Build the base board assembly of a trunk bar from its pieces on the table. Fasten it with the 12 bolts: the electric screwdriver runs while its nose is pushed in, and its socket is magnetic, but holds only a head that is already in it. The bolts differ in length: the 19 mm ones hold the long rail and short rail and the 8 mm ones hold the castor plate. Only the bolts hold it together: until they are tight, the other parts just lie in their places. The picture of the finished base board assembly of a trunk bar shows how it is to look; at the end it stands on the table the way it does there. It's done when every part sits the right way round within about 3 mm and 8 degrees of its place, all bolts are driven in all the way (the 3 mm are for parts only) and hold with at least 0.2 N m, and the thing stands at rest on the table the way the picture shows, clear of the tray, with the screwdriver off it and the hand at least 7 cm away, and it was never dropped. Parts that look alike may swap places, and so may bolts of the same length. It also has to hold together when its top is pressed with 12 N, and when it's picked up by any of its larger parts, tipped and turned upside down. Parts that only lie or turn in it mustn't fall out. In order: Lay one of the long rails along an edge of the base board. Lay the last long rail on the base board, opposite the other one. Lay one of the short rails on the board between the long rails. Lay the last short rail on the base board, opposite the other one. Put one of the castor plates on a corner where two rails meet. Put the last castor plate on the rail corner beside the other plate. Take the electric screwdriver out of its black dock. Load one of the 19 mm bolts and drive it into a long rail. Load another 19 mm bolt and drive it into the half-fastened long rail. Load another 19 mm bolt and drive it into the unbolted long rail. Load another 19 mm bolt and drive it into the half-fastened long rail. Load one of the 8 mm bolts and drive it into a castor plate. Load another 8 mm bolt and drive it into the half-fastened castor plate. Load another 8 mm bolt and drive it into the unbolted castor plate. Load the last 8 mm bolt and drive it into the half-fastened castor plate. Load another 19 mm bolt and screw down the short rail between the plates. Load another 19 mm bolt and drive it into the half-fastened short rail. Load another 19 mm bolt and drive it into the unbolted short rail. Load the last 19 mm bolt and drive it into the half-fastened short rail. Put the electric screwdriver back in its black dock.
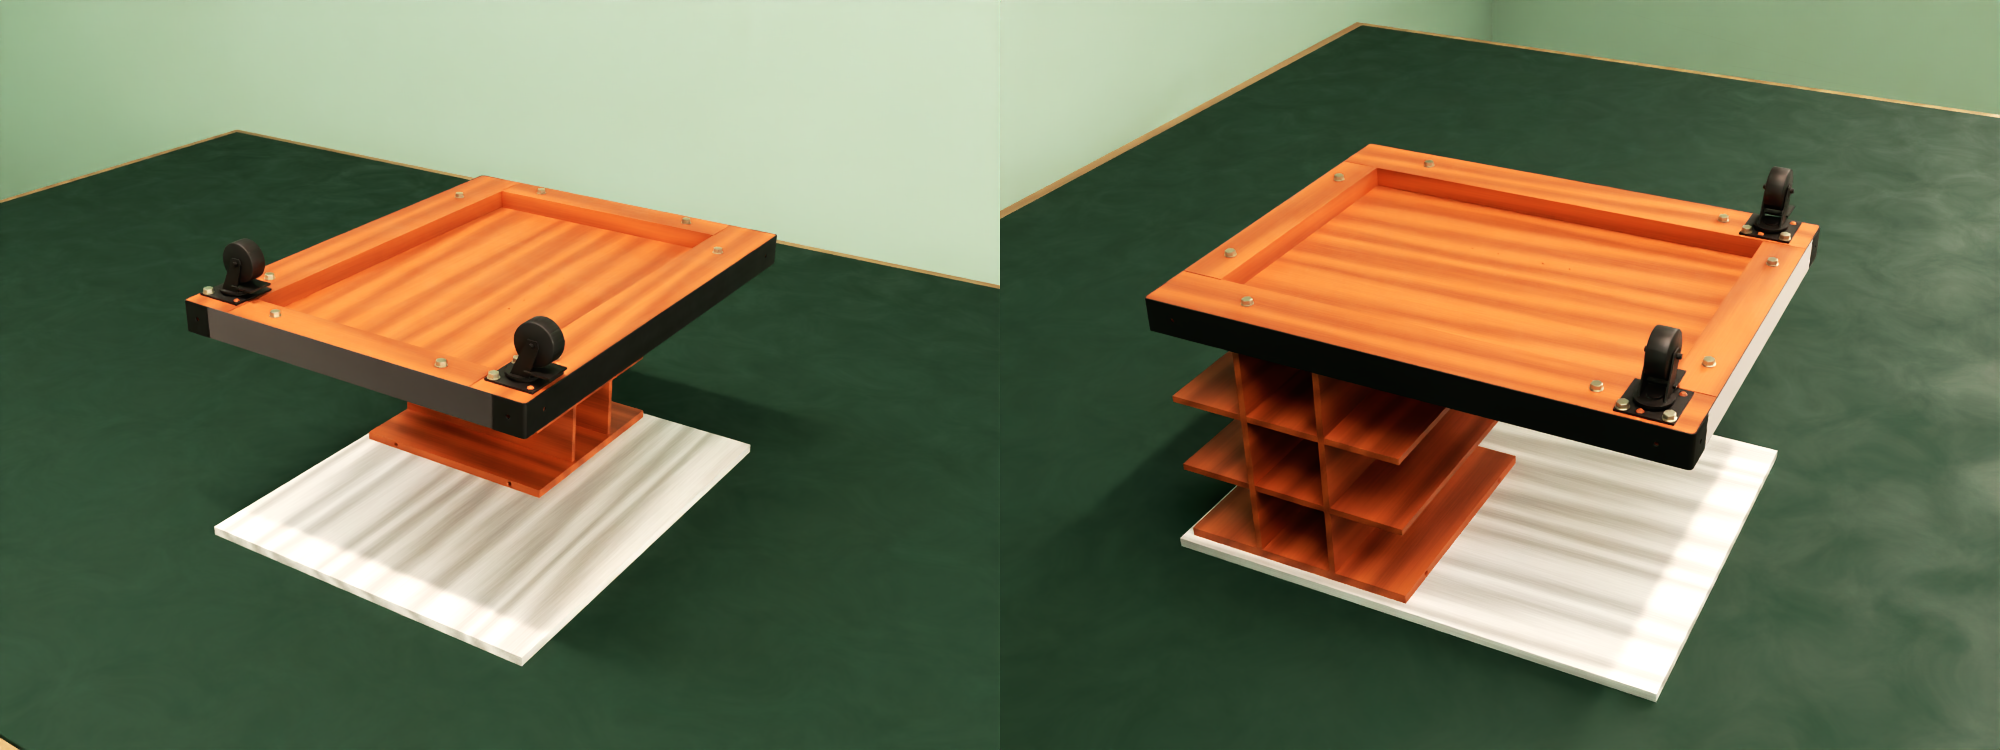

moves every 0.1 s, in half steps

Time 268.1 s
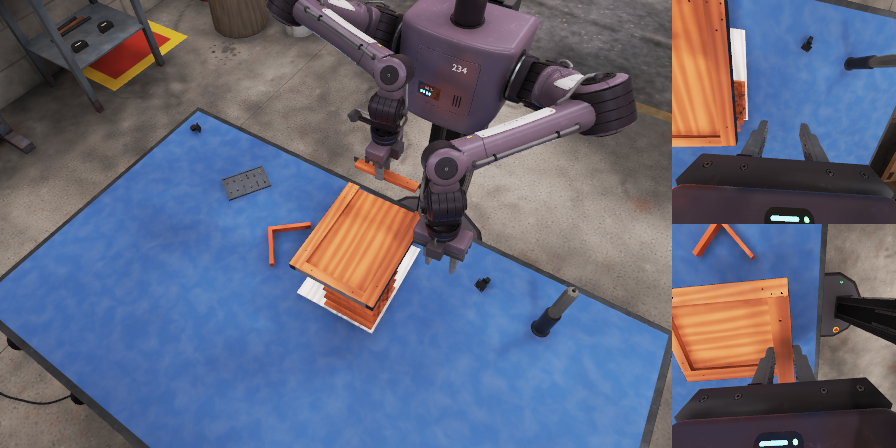C556 R515729444500600500551500586024e463639495 L544728376511599494585488449045e604640406

hold
hold
hold
hold
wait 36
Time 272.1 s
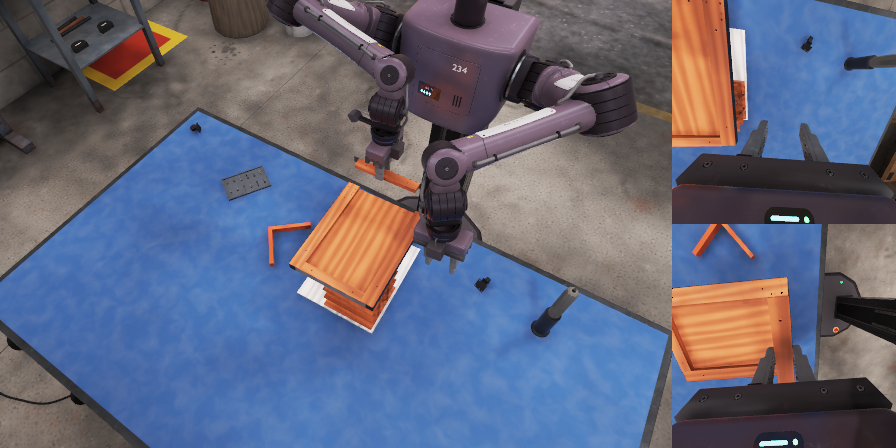C556 R515729444500600500551500586024e464639495 L544728376511599494585488449045e604640406

R501506504
R501518504
R500538506501500502500
R502558507503500505500
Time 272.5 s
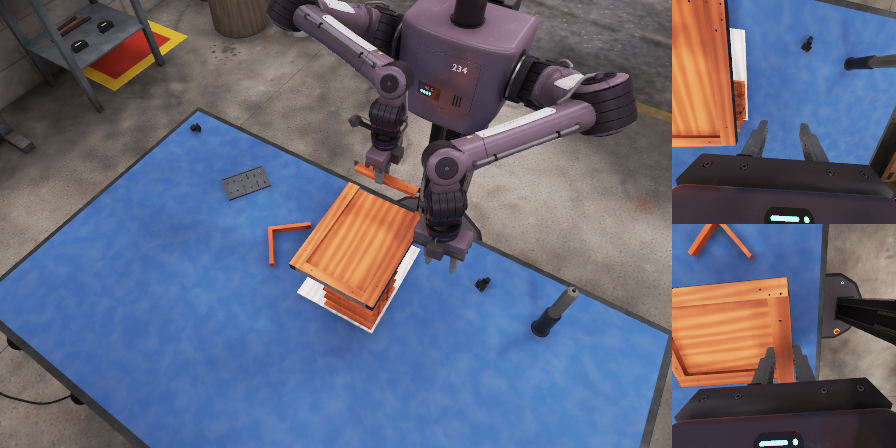C556 R515735444499600501551500586024e463641493 L544728376511599494585488449045e604640406

R504570507503500505500
R502570507503500505500
R502560507e509524471
R502544507499500502500
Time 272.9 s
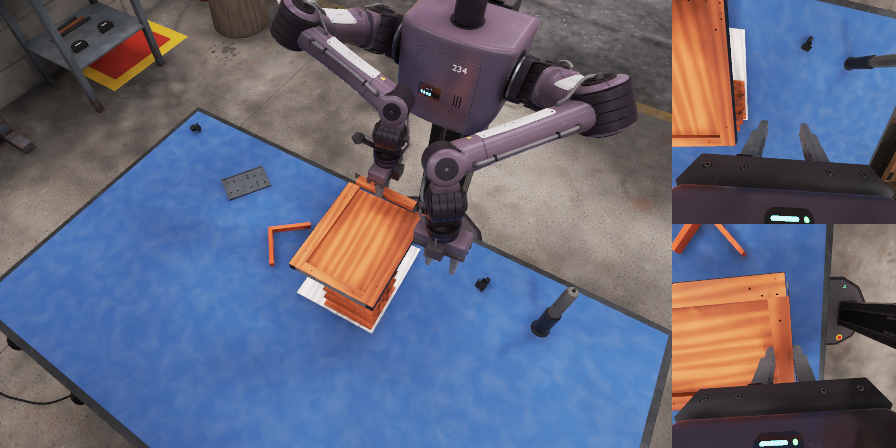C556 R515750445496600503551500586024e465647485 L544728375511599494585488449045e604640407

R500528506
R501520504
R501512502
R501506502
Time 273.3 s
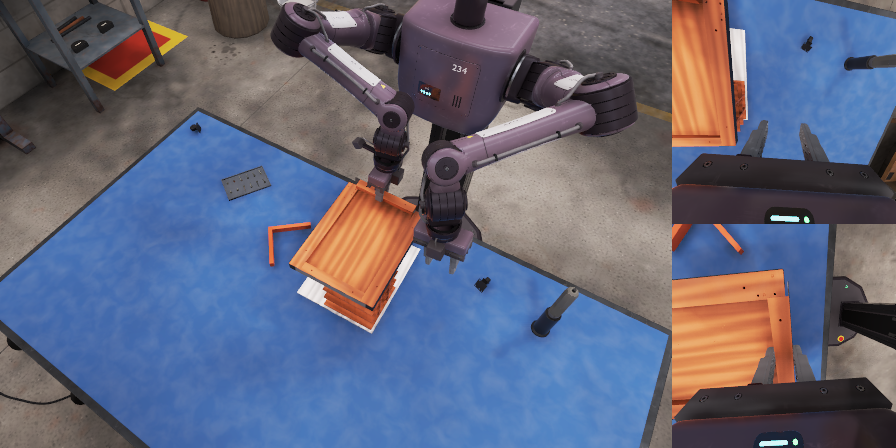C556 R515754445496600502551500586024e465650483 L544728376511599494585488449045e604640407

R501502502
hold
hold
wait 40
R499502502
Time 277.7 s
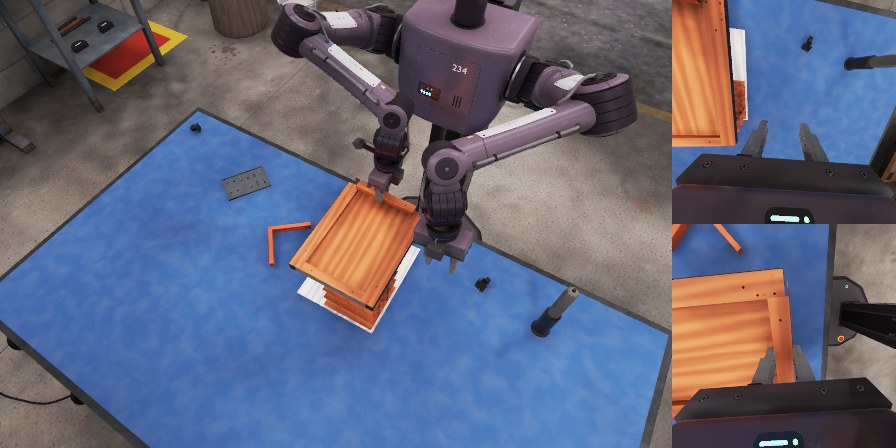C556 R515754445496600502551500586024e465650483 L544728376511599494585488449045e604640407

R497506503502500501500
R495508503
R498508501
R500506500
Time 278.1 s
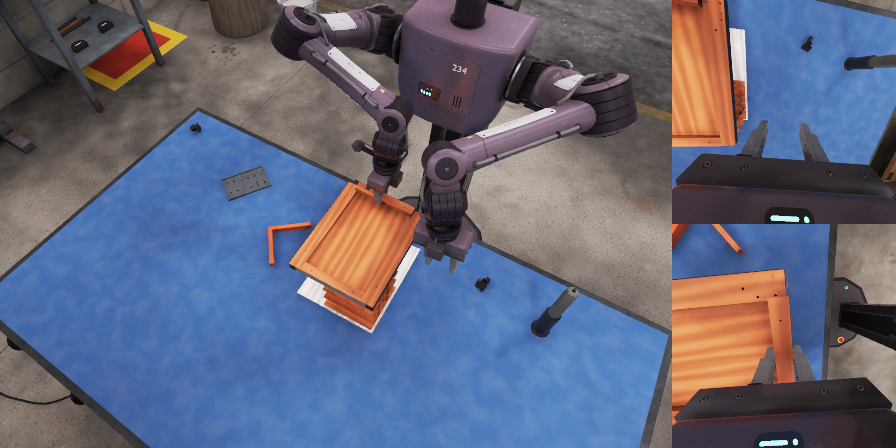C556 R515756445496600503551499586024e465651482 L544728375511599494585488449045e604640407

R502502501
R504500499
R504500499
R504500501498500499500
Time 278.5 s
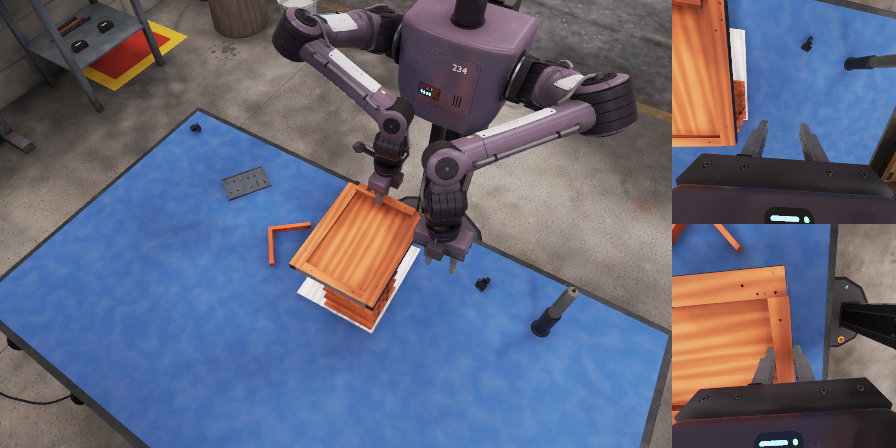C556 R515756445495600503551500586024e466651481 L544728376511599494585488449045e604640407

R502502501497500497500
R502502501497500495500
R502504501497500495500
R502504501497500495500
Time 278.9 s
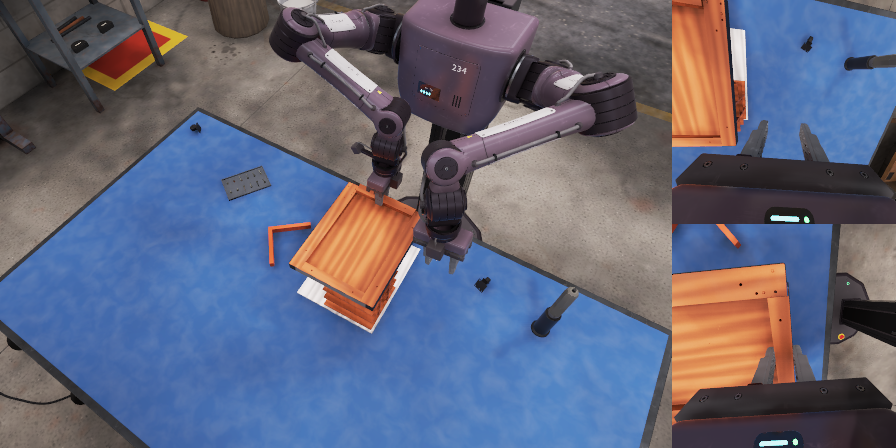C556 R515757445499600501550500586024e464652482 L544728376511599494585488449045e604640407

R501506502
R499508502499500498500
R499508502
R498504501
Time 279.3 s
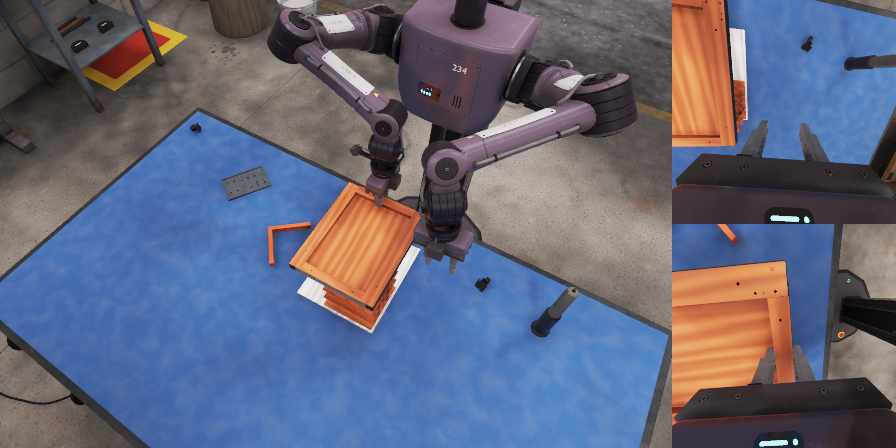C556 R515759445500600500550499586024e463654483 L544728375511599494585488449045e604640407

R496502499
R496502499
R498502499
R498504499
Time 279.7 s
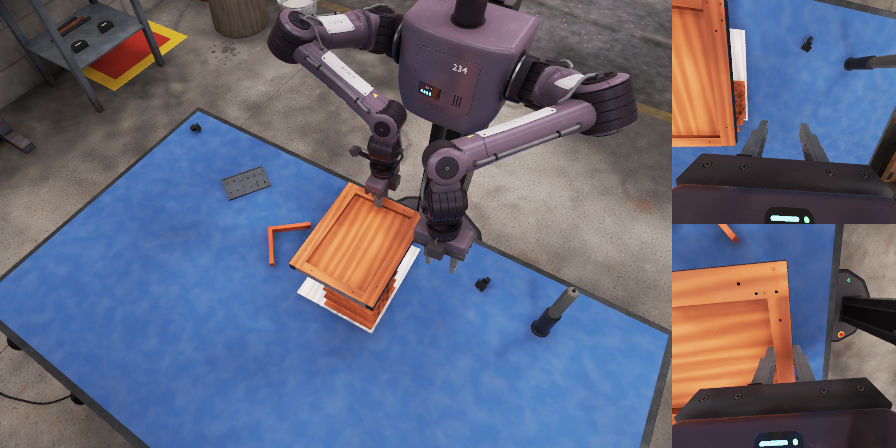C556 R515759444501600500550499586024e462654483 L544728376511599494585488449045e604640407

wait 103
R498504499499500502515
R498504499499500502511
hold
hold
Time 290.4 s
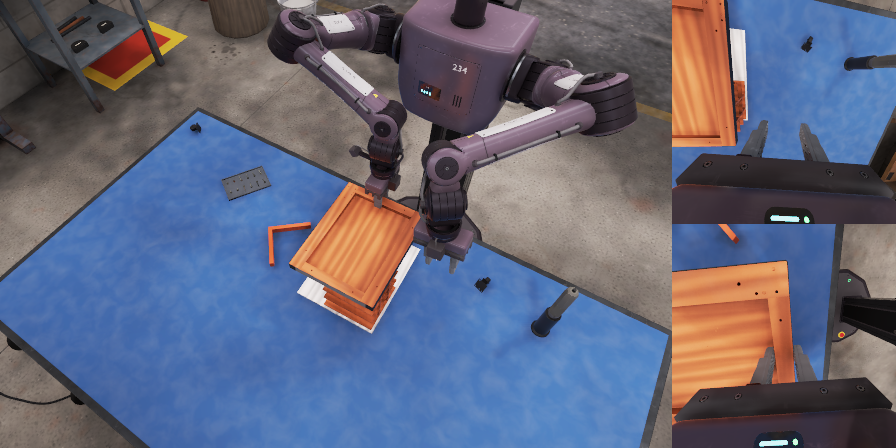C556 R515759444501600500550499586027e463654483 L544728376511599494585488449045e604640407

hold
hold
hold
hold
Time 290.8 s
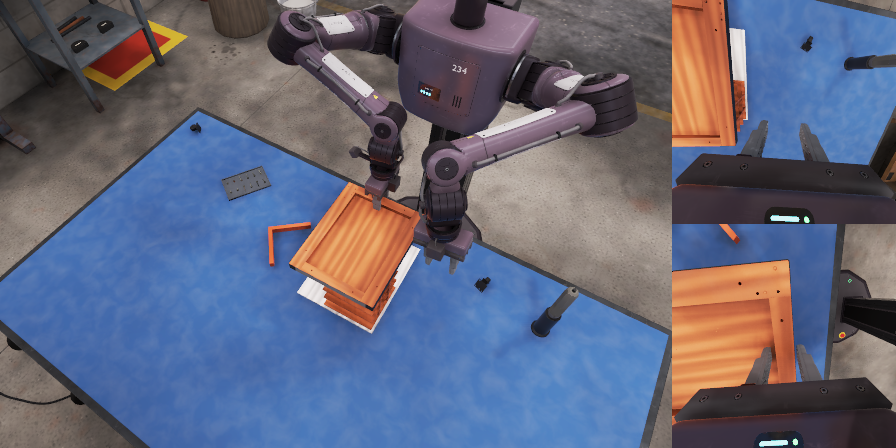C556 R515760444500600500550500586035e463654483 L544728376511599494585488449045e604640407

hold
hold
hold
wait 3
R499498502
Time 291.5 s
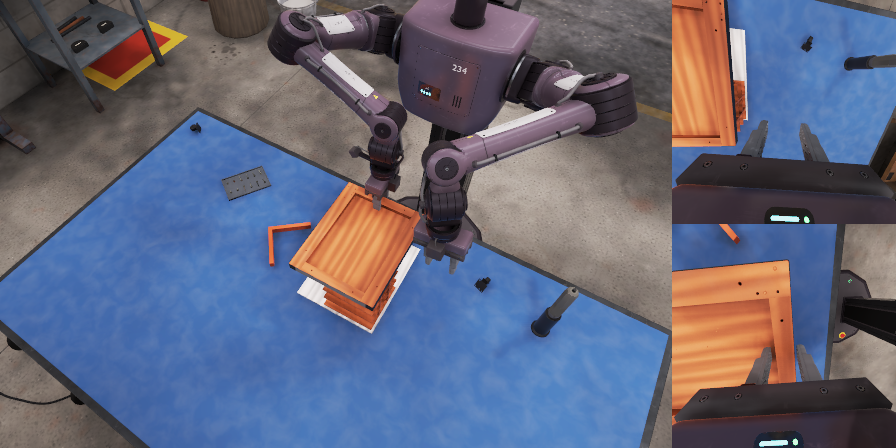C556 R515760444500600500550500586035e463654483 L544728376511599494585488449045e604640407

R499490502e500488500 L501490502
R499476502e501474498 L501476502e494478498
R501462502e501462498 L501460504e492464498
R501452502e501454498 L501450504e492454498
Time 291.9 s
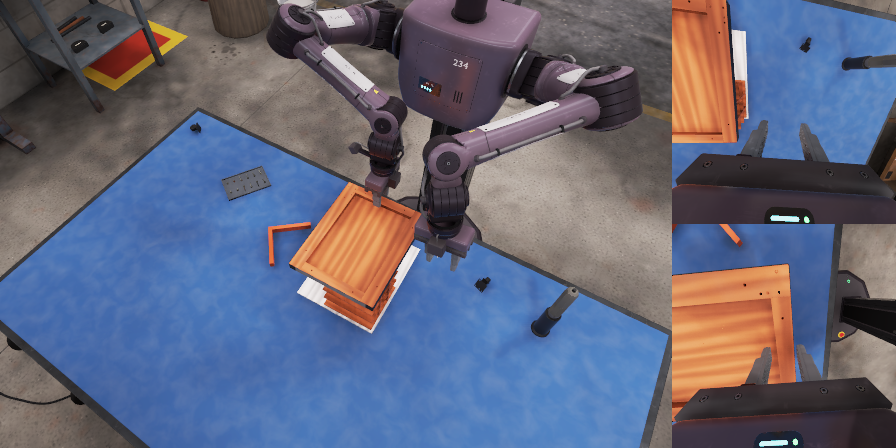C556 R515755444500600500550500586035e463649483 L544723376511599494585488449045e604635407

R501442502e500446500 L499442502e492446500
R501438504e499440498 L499438502e492440498
R499436502e497436497 L501436502e493436494
R499438502e496438493 L501438504e492436491
